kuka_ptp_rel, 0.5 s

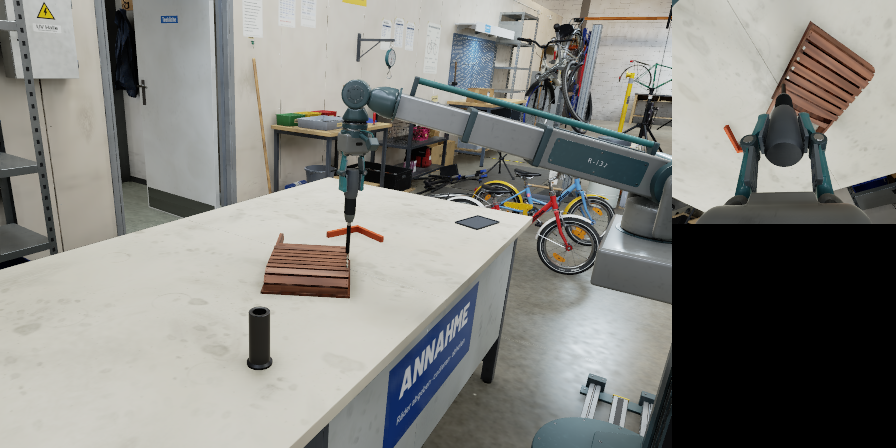R joints -26 102 152 152 0 -102 54, 722 328 243, 0 1 -100, 47 88 1, 36. Torso joints 580. Base. Camera 84 1383 540, 51 -80 -31, -83 -55 4

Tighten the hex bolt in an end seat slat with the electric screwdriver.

PTP_REL {A1 -0.01, A2 -0.06, A3 -0.1, A4 -0.1, A5 0.00, A6 0.06, A7 0.01}
GRIP(26.7)
